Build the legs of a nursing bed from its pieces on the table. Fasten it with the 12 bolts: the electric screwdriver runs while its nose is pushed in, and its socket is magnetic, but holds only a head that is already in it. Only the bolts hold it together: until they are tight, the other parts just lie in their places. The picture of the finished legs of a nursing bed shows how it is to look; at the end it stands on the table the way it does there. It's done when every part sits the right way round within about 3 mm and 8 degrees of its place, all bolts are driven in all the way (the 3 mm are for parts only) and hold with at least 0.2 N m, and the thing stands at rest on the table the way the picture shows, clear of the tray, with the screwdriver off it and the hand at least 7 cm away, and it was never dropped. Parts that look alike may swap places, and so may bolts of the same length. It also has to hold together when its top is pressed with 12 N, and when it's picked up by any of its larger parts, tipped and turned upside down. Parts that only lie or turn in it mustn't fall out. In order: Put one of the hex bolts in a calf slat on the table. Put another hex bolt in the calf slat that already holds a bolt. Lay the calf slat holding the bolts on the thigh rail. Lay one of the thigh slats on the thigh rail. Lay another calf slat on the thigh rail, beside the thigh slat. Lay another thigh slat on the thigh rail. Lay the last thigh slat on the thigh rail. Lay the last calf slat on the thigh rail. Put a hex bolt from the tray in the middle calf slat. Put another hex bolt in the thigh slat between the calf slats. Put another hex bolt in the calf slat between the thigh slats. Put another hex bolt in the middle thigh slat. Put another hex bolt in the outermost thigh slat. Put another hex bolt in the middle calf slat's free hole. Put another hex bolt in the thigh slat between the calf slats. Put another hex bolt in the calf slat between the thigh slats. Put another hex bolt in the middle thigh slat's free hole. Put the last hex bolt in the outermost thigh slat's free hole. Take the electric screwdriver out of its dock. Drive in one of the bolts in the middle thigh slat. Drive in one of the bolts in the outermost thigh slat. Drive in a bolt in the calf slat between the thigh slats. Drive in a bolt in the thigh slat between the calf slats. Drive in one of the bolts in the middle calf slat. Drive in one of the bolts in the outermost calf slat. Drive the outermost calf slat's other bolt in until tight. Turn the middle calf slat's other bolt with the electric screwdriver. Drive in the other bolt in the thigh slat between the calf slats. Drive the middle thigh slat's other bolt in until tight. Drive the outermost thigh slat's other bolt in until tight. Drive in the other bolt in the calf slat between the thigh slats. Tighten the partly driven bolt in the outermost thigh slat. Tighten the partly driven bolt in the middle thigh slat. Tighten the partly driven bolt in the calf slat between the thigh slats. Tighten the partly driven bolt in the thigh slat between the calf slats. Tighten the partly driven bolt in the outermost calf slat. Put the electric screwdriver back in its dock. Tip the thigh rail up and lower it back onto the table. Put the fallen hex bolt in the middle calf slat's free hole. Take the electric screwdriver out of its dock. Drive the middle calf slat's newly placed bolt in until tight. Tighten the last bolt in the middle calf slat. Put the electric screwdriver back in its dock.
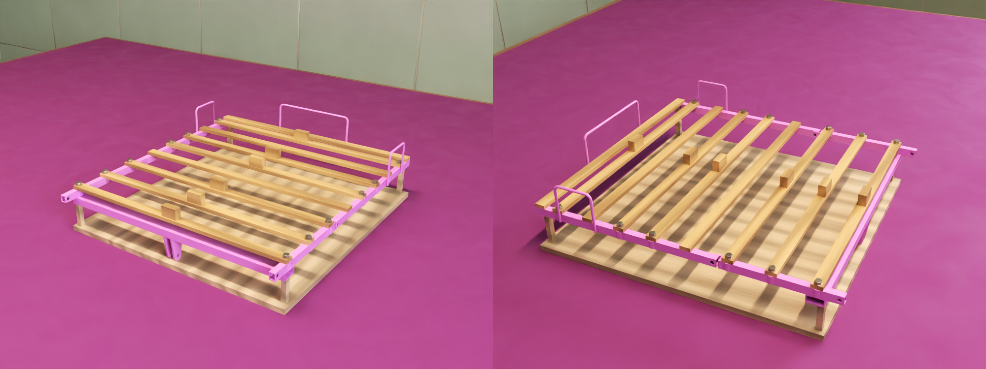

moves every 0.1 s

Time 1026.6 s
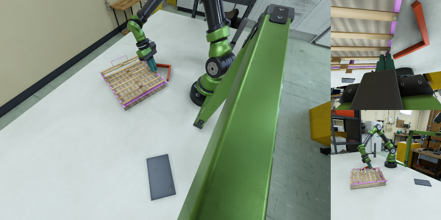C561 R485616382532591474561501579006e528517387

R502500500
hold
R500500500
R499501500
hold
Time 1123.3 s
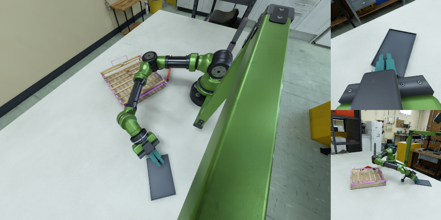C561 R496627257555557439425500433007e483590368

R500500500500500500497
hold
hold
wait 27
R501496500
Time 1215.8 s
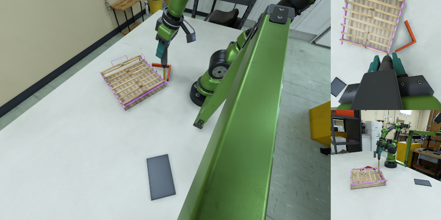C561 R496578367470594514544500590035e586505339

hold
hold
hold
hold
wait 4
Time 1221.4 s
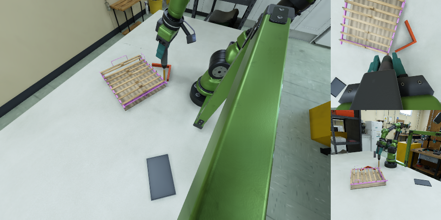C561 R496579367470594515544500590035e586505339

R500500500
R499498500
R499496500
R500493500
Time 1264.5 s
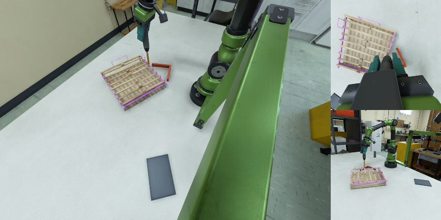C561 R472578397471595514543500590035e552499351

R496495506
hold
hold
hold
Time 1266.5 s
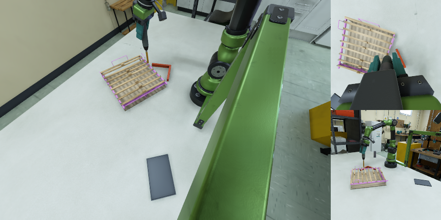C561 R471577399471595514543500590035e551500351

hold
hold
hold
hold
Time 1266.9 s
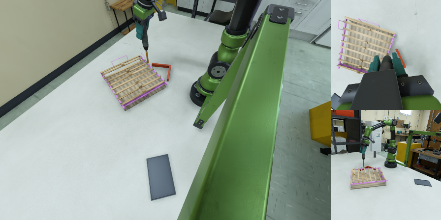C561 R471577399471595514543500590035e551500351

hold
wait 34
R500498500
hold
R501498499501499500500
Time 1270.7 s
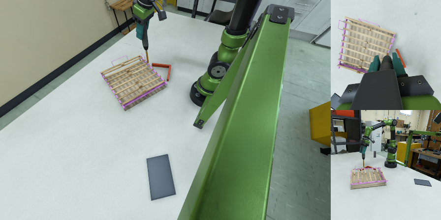C561 R471576399471595514543500590035e551500351

hold
hold
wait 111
R501499499
R502499497
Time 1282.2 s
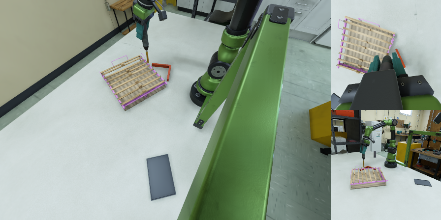C561 R471576398470594514542500591035e552500351

R503499496
R503500496
R502500497
R501501498
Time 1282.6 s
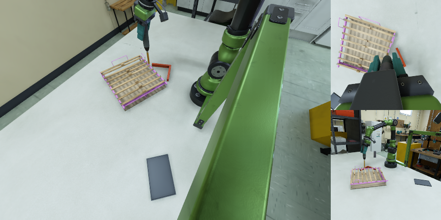C561 R472576397470594514542500591035e553499350

R500501500
R500501500
R500501501
R501501500
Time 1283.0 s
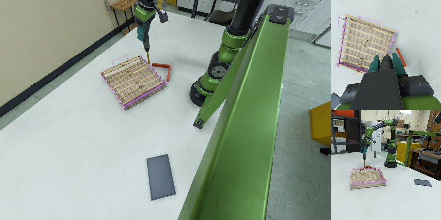C561 R472577397470594514542500591035e553499350

hold
R500500500
hold
R500499499
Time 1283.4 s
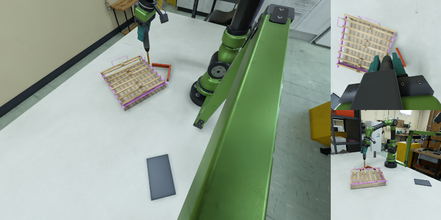C561 R472577397470594514542500591035e553499350

hold
R502500498
hold
R503500498
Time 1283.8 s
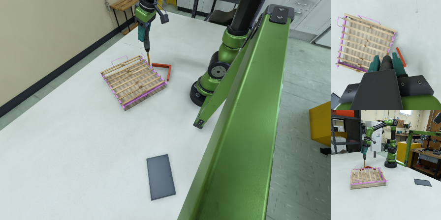C561 R473578396470594514542500591035e554499350

R502500499
R501501500
hold
R500501500
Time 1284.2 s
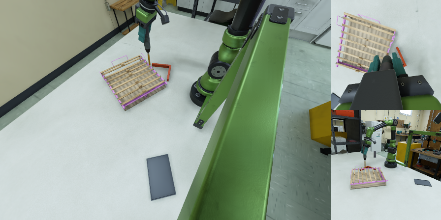C561 R473578396470594514542500591035e554499350

hold
hold
hold
hold
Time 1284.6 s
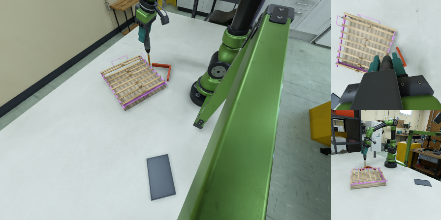C561 R473579396470594514542500591035e554499350

hold
hold
hold
hold
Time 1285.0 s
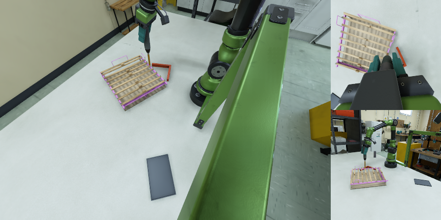C561 R473579396470594514542500591035e554499350

hold
hold
hold
hold
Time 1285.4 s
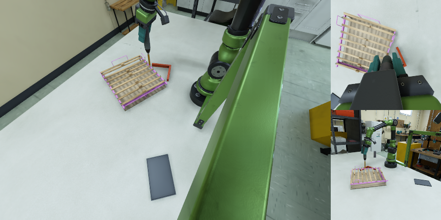C561 R473578396470594514542500591035e554499350

hold
hold
hold
hold
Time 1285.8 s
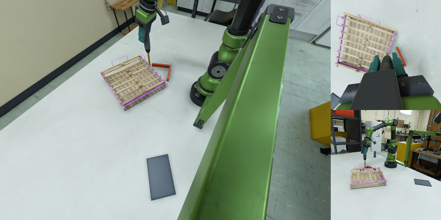C561 R473578396470594514542500591035e554499350

hold
hold
hold
hold
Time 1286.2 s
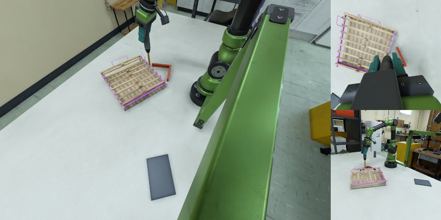C561 R473579396470594514542500591035e554499350

hold
hold
hold
hold
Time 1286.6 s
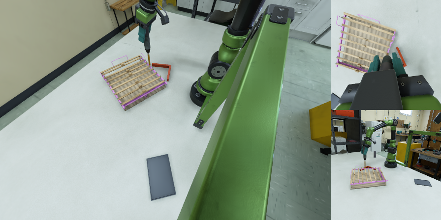C561 R473579396470594514542500591035e554499350

hold
hold
hold
R500500500
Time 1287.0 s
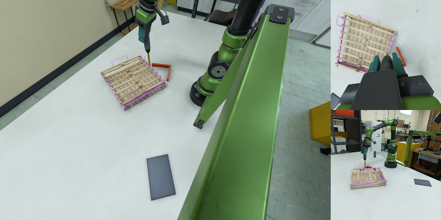C561 R473578396470594514542500591035e554499350

R500502500
hold
R500503500
R500504500
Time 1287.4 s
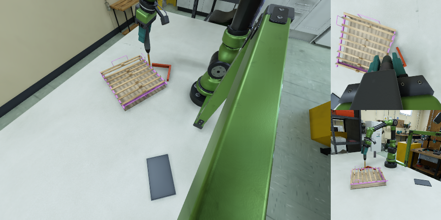C561 R473579396470594514542500591035e553499350

R500505500
R500505499
R500505499
R500505499500500501500
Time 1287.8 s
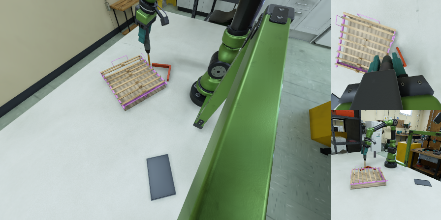C561 R473579396471594514542499591035e553499350

hold
hold
hold
hold
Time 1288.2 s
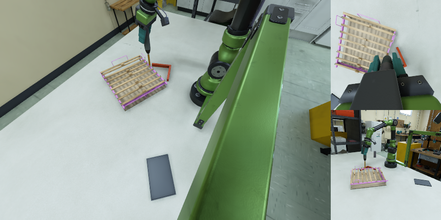C561 R473580396470594514542499591035e553499350

hold
hold
hold
hold
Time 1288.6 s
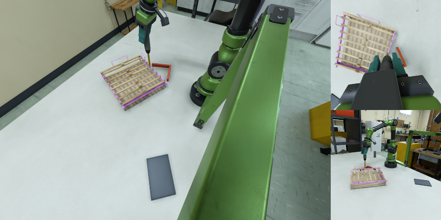C561 R473580396470594514542499591035e553499350

hold
hold
hold
hold
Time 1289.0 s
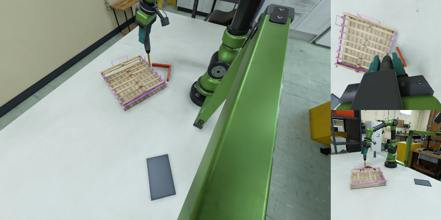C561 R473580396470594514542499591035e553499350

hold
R500502500
R500499500
R500498500
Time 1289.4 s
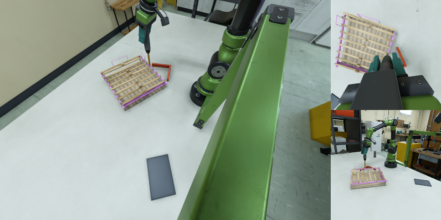C561 R473579396470594514542500591035e554499350

hold
hold
hold
hold
hold
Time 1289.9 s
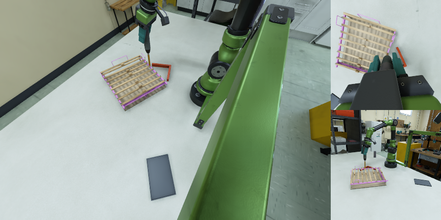C561 R473579396470594514542500591035e554499350

hold
hold
hold
hold
hold
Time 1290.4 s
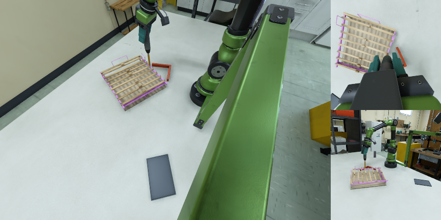C561 R473579396470594514542500591035e554499350

R501498500
R501496500
R500494500
R499492502
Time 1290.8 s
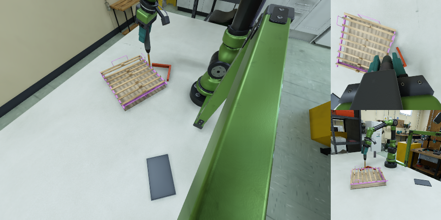C561 R473578396470594514542500591035e554499350

R497494504
R497496505
R498497503
hold
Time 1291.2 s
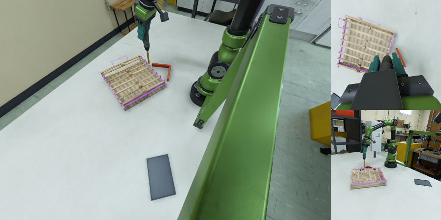C561 R472576398470594514542500591035e553499350

hold
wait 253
R498498501500498499500
R494496502500495499500
R490496503500491499500
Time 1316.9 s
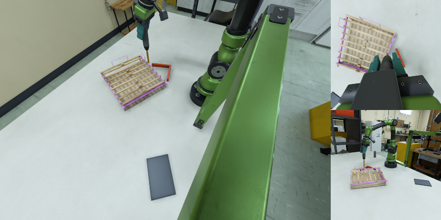C561 R471576398470594513539500592035e552500351

R488497504500488499500
R490499504500490499500
R495502502500494499500
R499502501
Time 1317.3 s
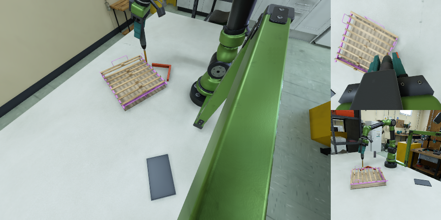C561 R467576399470595509526499596035e547500353

hold
R500499500
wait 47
R500499501
R500500503
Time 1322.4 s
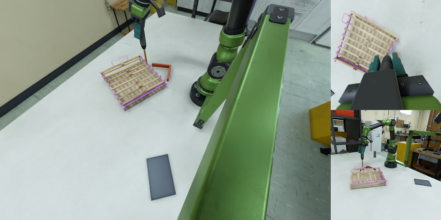C561 R467576400470595509526499597035e547500353

R500501505
R499501507
R499501508
R500502505
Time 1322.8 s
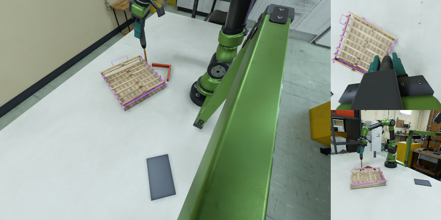C561 R467577403470595509526499597035e545500354

hold
R501501500
R501501500
R500502500
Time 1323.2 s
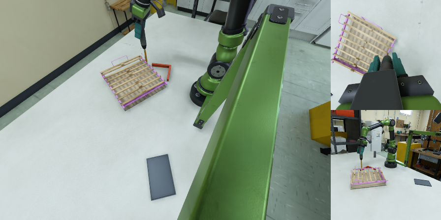C561 R467578403470595509526499597035e545501354

hold
hold
hold
hold
